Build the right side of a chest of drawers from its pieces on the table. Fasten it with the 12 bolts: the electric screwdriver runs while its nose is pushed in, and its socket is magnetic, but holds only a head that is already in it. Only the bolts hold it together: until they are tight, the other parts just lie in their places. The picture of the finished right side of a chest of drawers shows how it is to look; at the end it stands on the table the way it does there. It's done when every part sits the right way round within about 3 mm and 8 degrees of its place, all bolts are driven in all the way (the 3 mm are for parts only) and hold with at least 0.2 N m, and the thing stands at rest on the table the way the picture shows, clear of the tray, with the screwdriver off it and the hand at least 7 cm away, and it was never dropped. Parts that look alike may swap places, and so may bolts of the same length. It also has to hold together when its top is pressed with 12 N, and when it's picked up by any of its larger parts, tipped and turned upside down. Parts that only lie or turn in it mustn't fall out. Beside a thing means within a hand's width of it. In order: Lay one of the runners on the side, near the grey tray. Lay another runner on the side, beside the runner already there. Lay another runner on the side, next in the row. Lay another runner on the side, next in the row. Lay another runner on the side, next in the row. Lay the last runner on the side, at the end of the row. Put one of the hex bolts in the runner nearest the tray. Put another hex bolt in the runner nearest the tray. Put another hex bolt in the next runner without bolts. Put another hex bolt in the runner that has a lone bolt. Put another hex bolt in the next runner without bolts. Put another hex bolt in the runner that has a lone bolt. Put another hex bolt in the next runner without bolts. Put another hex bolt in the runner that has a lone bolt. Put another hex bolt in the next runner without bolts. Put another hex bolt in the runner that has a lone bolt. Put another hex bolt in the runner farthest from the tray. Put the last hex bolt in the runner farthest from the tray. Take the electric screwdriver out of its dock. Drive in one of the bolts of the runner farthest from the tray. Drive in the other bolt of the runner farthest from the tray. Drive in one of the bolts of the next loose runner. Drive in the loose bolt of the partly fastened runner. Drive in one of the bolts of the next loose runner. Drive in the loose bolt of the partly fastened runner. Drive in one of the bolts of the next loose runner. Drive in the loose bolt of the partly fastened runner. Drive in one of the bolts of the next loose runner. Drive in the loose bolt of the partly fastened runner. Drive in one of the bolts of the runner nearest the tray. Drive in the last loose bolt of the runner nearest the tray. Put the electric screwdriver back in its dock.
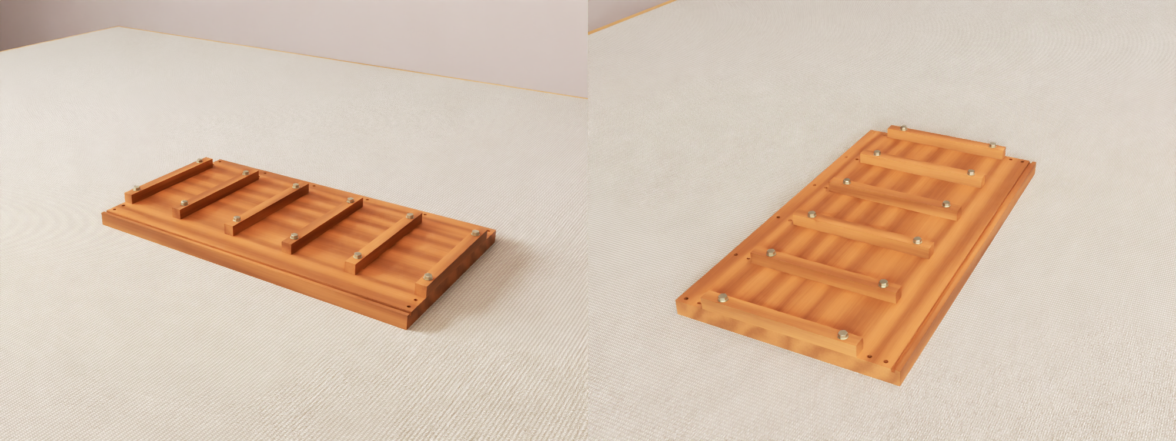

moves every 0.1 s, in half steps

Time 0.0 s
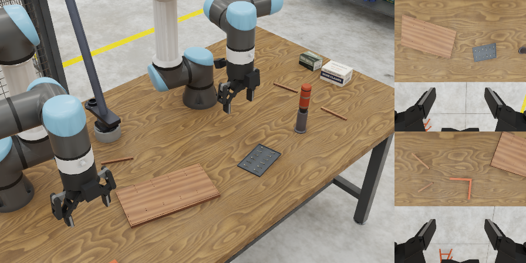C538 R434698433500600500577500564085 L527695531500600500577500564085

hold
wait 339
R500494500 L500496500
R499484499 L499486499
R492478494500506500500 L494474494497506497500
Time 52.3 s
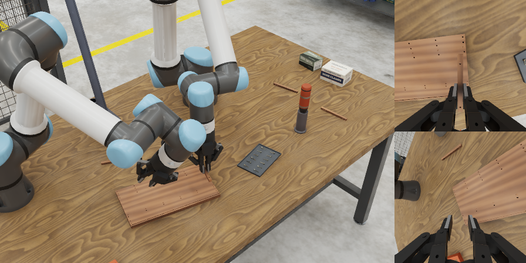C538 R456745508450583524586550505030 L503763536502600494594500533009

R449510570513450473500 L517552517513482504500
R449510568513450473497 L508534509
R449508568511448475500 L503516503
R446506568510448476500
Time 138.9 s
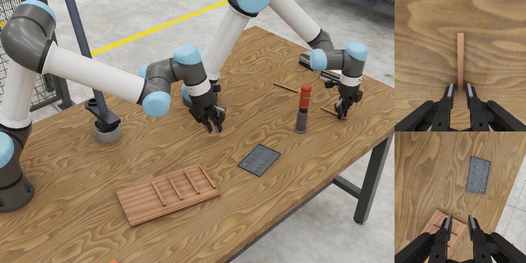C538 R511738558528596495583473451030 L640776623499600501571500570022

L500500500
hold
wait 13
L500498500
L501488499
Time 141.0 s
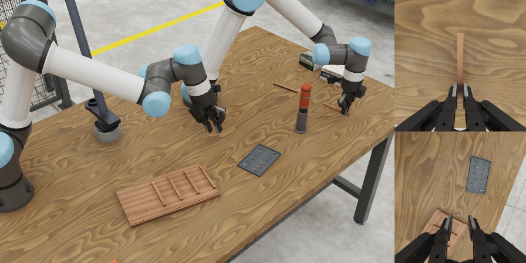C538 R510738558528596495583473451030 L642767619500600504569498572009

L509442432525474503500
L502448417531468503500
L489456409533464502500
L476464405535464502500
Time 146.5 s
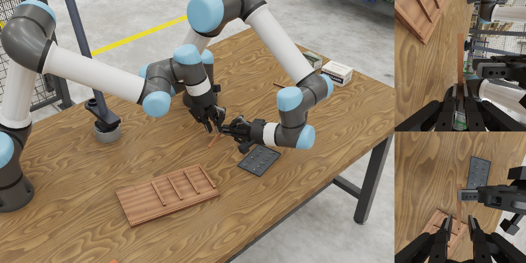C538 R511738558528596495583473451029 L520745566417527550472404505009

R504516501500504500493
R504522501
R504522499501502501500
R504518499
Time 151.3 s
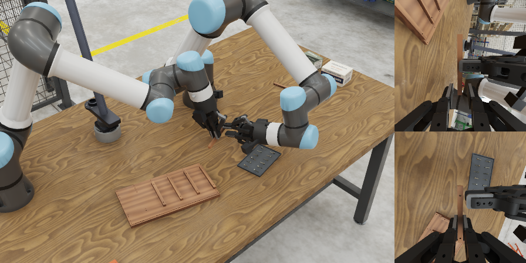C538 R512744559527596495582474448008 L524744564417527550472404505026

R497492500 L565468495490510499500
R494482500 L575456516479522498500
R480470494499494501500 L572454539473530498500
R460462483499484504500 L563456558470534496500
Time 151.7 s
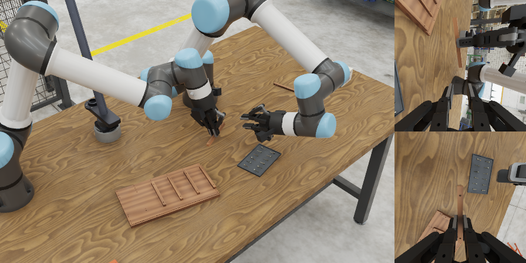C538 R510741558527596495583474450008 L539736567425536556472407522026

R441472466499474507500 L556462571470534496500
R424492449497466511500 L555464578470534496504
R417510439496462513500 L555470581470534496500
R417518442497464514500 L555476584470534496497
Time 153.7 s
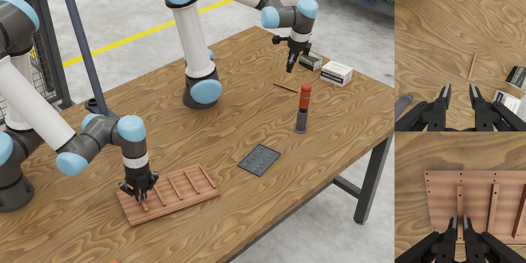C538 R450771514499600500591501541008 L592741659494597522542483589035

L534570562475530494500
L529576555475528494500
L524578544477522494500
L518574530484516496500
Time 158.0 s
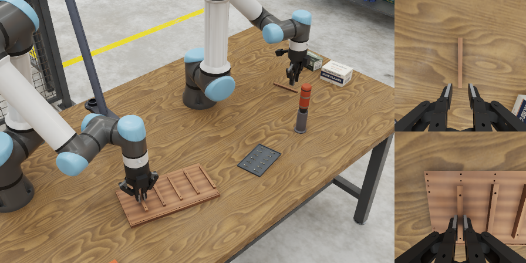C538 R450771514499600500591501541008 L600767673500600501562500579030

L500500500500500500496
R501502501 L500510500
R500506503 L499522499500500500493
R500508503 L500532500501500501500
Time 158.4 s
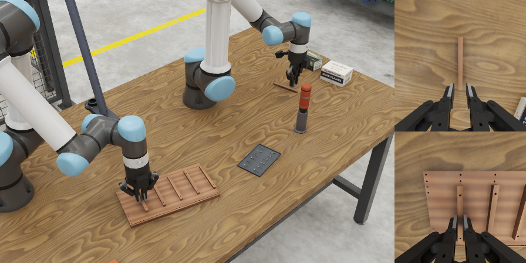C538 R450772515499600500591501541008 L600770673500600501562500579022

R501506501500500497500 L503538500
R501506501 L503532500
R499508501 L501524499
L501512499
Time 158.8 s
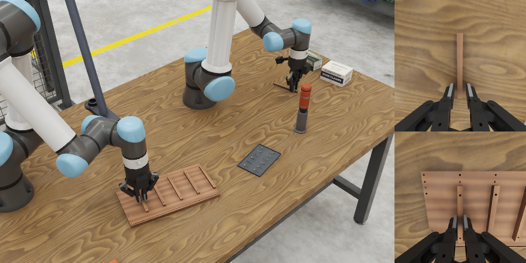C538 R450773515500600500591500541008 L601776673499600501562500579022

R500506500
hold
hold
L500500500500500500478
hold
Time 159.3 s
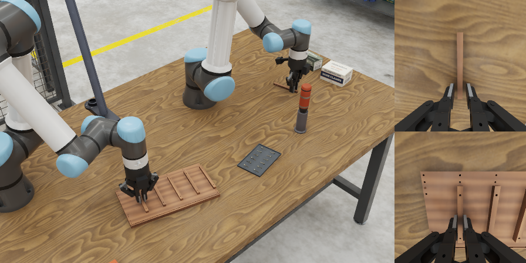C538 R450773515500600500591500541008 L601776673499600501562500579014

hold
hold
hold
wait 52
R500504500500500500514 L500498500
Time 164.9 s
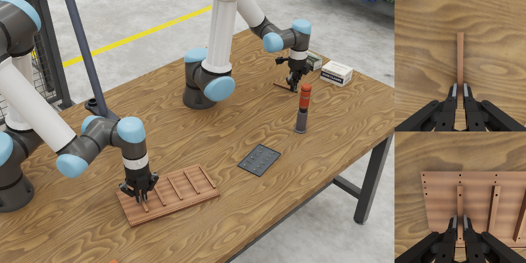C538 R450773515500600500591500541008 L601776673499600501562500579009

R500504500500500500511 L499486499
R500500500 L497470497
R500486500 L496450493501498501500
R501472501 L493432487503494503500
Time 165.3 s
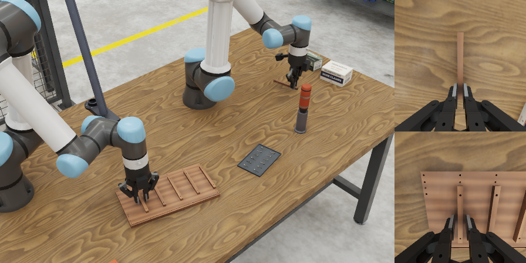C538 R450773515500600500591500541019 L600770672500600502561499579009

R507452507500502500500 L487418479510484507500
R517434514500504497500 L482408467516476510500
R532424530499510490500 L475404457520470511500
R545426545499514487505 L469408449521466513500
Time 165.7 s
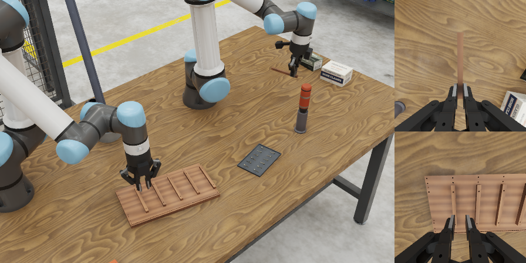C538 R454760518504600499593496537019 L596751665494599512548493588009

R556434557497514486500 L464418443520464514500
R560444564499514484500 L459428436521464516500
R565450568499516484500 L455432429524460516500
R568456568499516484500 L451440425524458516500
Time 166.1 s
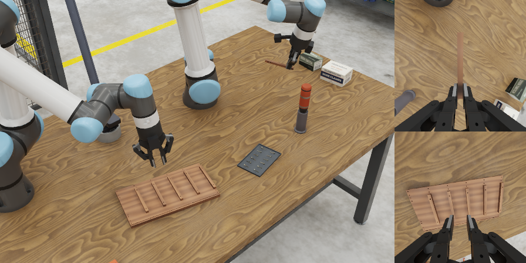C538 R467747532515599496596487527024 L588734652480595524523480595009

R570462571499516484500 L451452419525458517500
R569466570499514484503 L454464419525458517500
R573470568500514483500 L451472413527454519500
R576472568500514483504 L447478409527452519500
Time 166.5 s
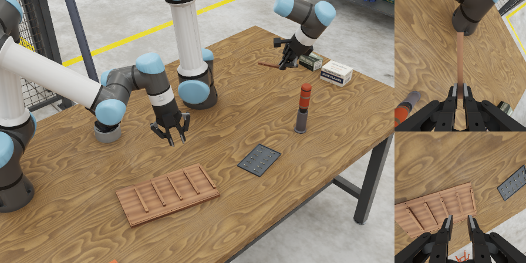C538 R482738547525597492596477516027 L577725634462586533496462593009

R575474570499514484500 L447492406527454519500
R572474570497514483500 L447504409525454517500
R573480571499516482500 L441516412525454517500
R577486570499516482500 L437524413525454517500
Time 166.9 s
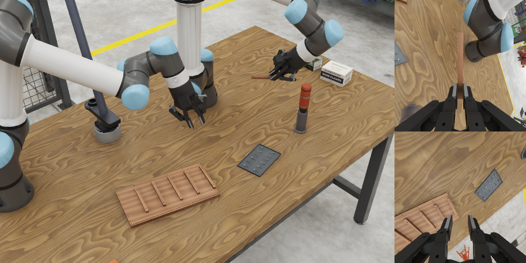C538 R498733563535593487594466505030 L565725614442574533472443577009

R580494564497516480500 L437534413525454517500
R580504553497516480500 L440542416525454517500
R571522537499514484500 L440550422524454516500
R555536519500508489500 L441556429524456516500
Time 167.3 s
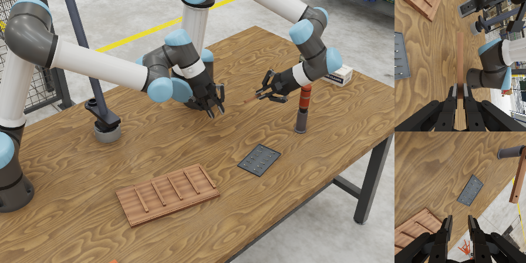C538 R515734575543588480589455495030 L551733596425561525458426552009

R538536504500504492500 L434562436523456514500
R521526496 L428562445523460511500
R510512496 L427550460518466510500
L435534474513474507500
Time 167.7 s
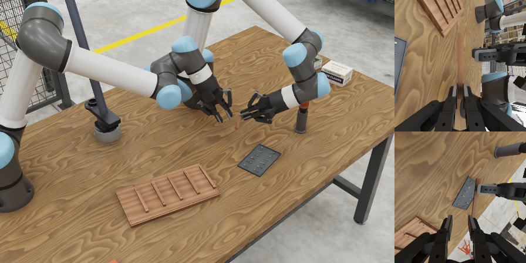C538 R521739575546586479587452493030 L536746585414550512455415526009

L452516488506484503500
L470504498
L484500501
hold
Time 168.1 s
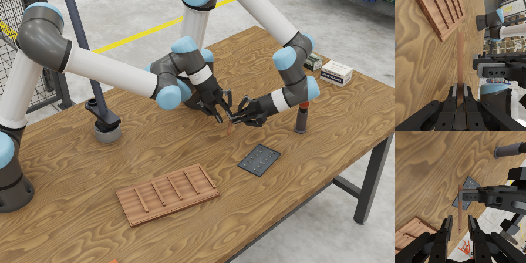C538 R521739575546586480587452493030 L529748583413548507454414521009

hold
hold
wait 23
R501504499500500500495
R506514497500502500500
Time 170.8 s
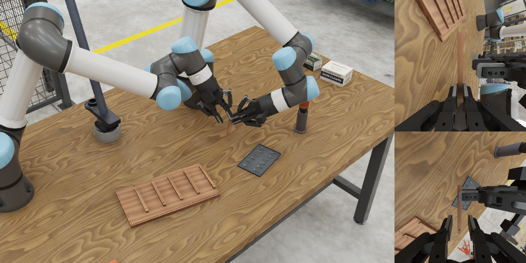C538 R521740575546586480587452493024 L529748583413548507454414521009

R507520496499504501492
R507520496
R508516497
R508516497
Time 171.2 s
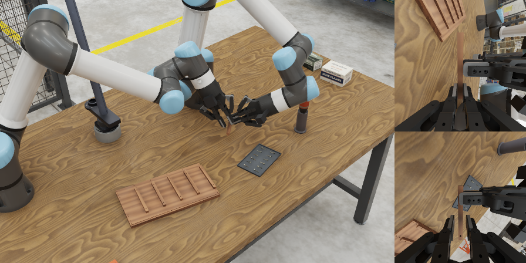C538 R523744574545586478587452492022 L529748583413548507454414521009

R506510497
R504504499
hold
hold
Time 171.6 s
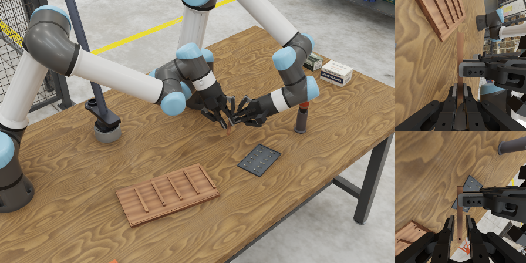C538 R523745574545586478587452492022 L529748583413548507454414521009

R499500499499500499478
hold
hold
hold
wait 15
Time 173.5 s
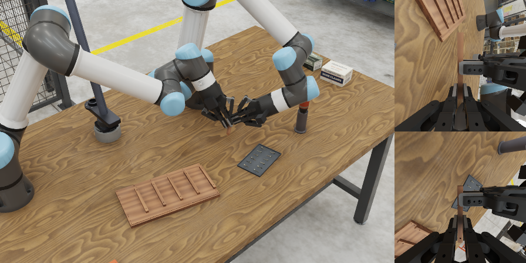C538 R523745574546586478587451492008 L529748583413548507454414521009

L500500500500500500517
hold
hold
hold
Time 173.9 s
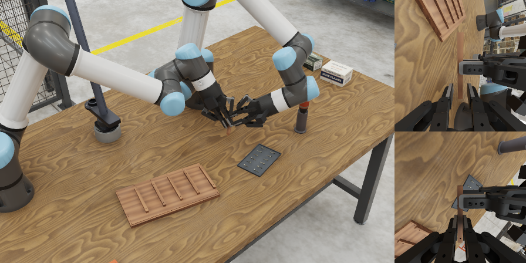C538 R523745574546586478587451492008 L529748583413548507454414521026

hold
L506496500
L516488501
L531482497496504501500
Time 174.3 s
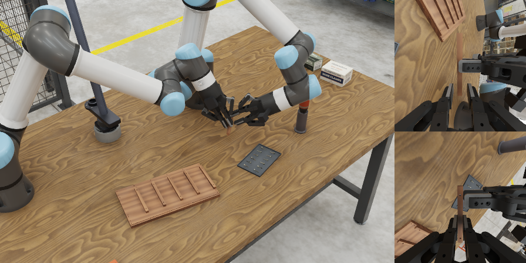C538 R523745574546586478587451492008 L531746583413548507454414521026

L547480490492512503500
R496494501 L547486485480524506500
R489484503 L534498480470536510497
R473474498503498503500 L521508479463544511500
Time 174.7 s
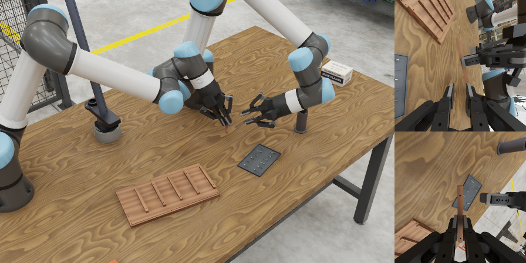C538 R521743574546586478587451492008 L540744580413547517465418545023

R456470490501494507500 L514514475462544513500
R436474473501490510500 L510518470462544513497
R420484456503488514500 L509520469462544513495
R411496444503486517500 L506520469462544510500
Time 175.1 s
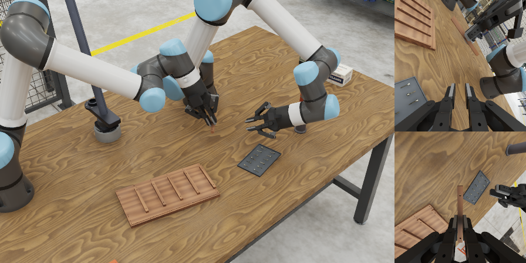C538 R509738568542589482590457498008 L542747574417546531489431572018

R411508439501486518500 L503522469462544510497
R414514439503486517500 L502526470460544511500
R418516440503486517500 L502528473462542510500
R424518437501486516500 L500530472462544510500
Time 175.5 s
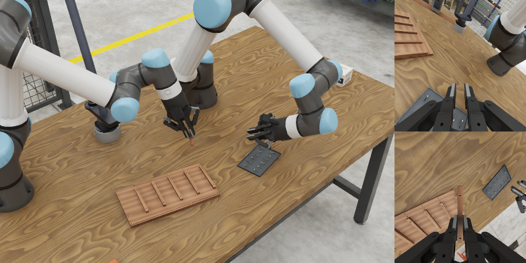C538 R488741554533594489594468508008 L543753567426551544524459588015

R425518436501486516500 L502532467462544510500
R425518436501488516500 L503536469462542510500
R423518436501488516500 L504538473462542510503
R421522435501488516500 L504540479466540508503
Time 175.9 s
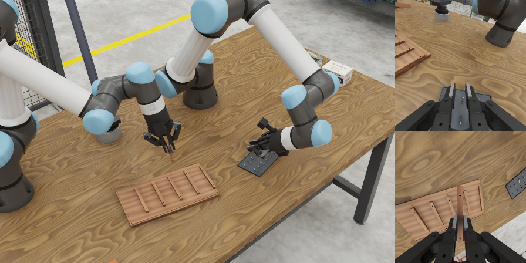C538 R474744541525597493596476516008 L544760561436558550552484584019

R424524432501486516500 L503542483470534507495
R425530430501486516500 L503538489479522504500
R425534430501488516500 L501532496490510501500
R427536432501488516500 L501520499
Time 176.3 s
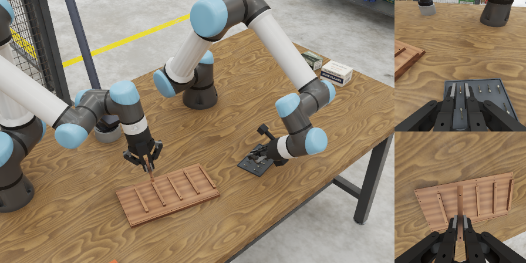C538 R457750526516599497596485526008 L544769558443564552567499575014

R431538436500486517500
R431544442500484517500
R432554446500486517500
R445560456500488514500
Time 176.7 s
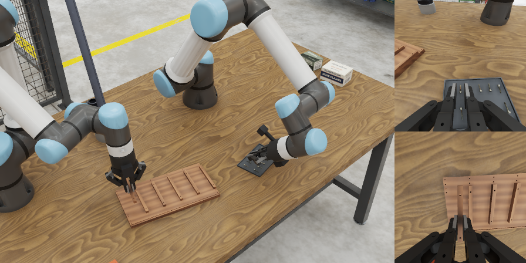C538 R441762512504600499593497537008 L544770558443564551567499575014

R462562467500490511500
R477552480
R489536491500498503500
R494518497
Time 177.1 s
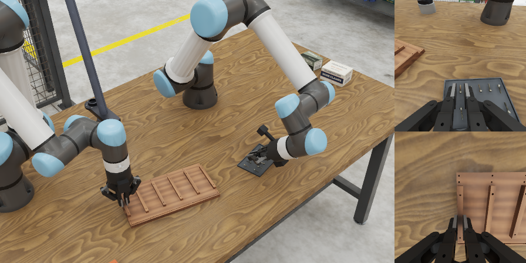C538 R436771509500600500591500540008 L544770558443564551566499575014

L500500500499500501500
hold
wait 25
R500502500
R500504500499500499500
